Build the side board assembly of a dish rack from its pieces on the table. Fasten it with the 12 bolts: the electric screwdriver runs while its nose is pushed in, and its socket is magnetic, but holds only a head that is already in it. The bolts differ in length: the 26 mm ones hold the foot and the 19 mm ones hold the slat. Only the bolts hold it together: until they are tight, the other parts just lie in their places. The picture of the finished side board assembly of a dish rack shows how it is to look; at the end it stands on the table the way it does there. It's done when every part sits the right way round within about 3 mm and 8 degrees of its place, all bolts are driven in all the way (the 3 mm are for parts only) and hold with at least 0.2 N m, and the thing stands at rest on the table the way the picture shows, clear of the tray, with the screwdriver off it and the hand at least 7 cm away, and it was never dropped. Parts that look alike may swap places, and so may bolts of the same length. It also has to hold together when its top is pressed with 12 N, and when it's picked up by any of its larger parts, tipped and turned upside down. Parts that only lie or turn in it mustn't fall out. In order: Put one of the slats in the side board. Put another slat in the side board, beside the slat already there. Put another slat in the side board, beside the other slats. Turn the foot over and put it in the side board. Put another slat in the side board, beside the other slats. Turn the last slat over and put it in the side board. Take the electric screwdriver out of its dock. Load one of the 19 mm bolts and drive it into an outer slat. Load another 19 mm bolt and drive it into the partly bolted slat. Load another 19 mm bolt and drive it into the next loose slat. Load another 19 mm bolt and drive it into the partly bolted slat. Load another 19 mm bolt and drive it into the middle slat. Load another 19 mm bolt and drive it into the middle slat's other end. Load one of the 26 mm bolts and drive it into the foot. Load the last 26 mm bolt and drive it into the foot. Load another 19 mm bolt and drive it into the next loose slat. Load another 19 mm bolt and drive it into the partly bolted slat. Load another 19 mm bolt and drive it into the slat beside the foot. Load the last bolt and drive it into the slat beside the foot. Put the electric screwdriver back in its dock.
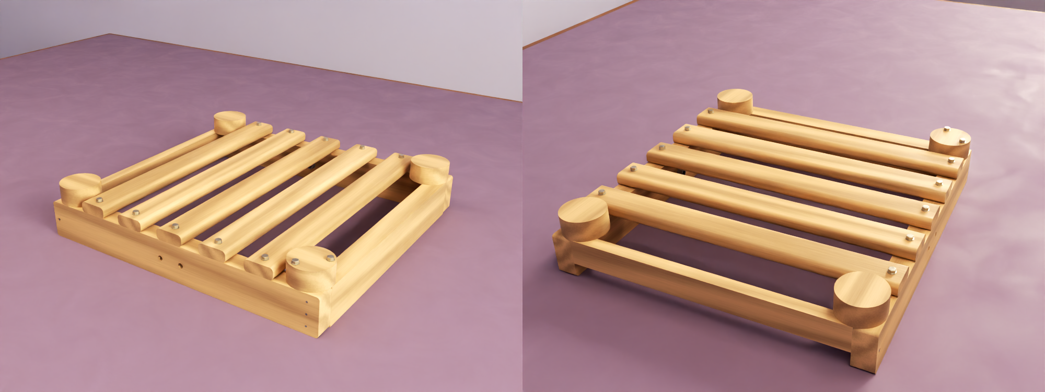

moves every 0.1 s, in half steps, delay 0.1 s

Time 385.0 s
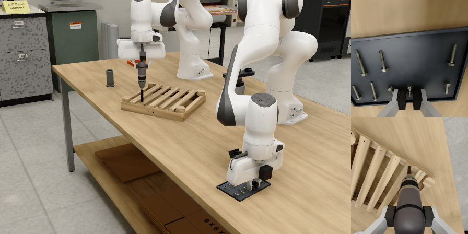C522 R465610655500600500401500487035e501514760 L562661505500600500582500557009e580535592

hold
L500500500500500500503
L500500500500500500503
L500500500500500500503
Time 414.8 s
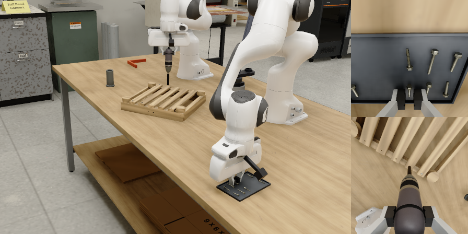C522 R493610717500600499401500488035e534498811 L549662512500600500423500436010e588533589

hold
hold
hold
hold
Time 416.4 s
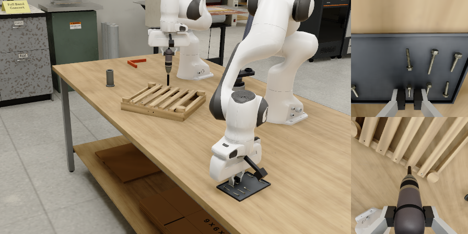C522 R493610717500600500401500488035e534498811 L549662512500600500423500436010e588533589

hold
hold
hold
hold
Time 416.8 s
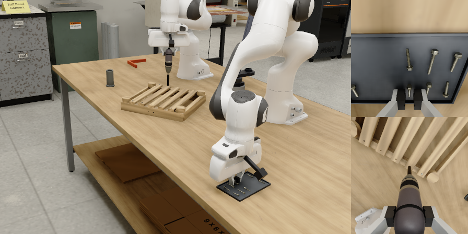C522 R493610717500600500401499488035e534498811 L549662512500600500423500436010e588533589

hold
hold
hold
hold
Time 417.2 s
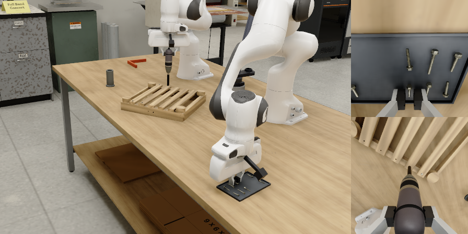C522 R493610717499600500401499488035e534498811 L549662512500600500423500436010e588533589

hold
hold
L500500500500500500496
R499506502
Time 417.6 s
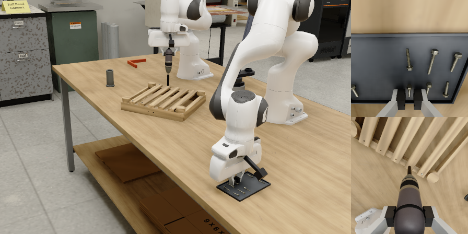C522 R493610717500600500401499488035e534498811 L549662512500600500423500436010e588533589

hold
hold
R502506501 L500500500500500500495
hold
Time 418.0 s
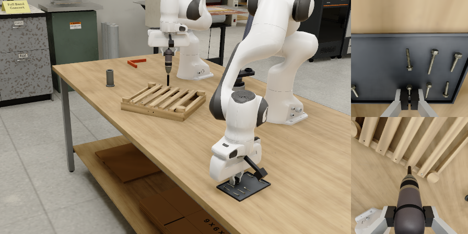C522 R493611717500600499401500488035e534498811 L549662512500600500423500436002e588533589

hold
hold
R500506500 L500498500
L499492502
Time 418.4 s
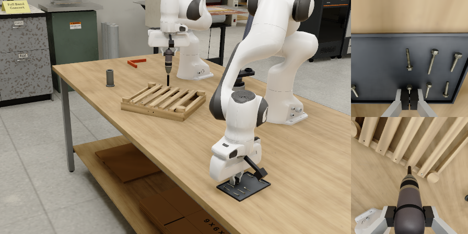C522 R493611717500600499401500488035e534498811 L549662512500600500423500436001e588533589

L499486504502496501500
L494478516506486502500
L491472535515474505500
R502506501 L481468558524456505500
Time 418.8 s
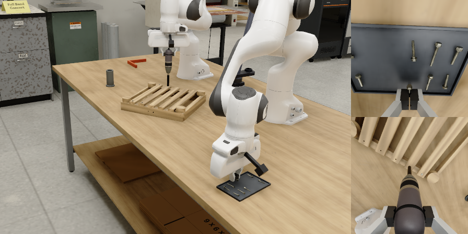C522 R493611717500600500401500488035e533498811 L548657515498600505430502429001e589529592

L477472578534440506500
L471476597543428503500
R499506502 L471476604548424499500
L468476607555424495500
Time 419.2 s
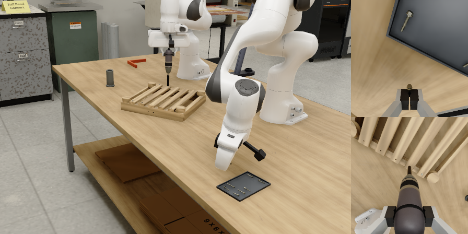C522 R493611717500600499401500487035e533498811 L543652534488595528472524407001e590523597

L469478609557424489500
L468478610560426483500
R502506501 L467476609564430478500
L467476609566436473500
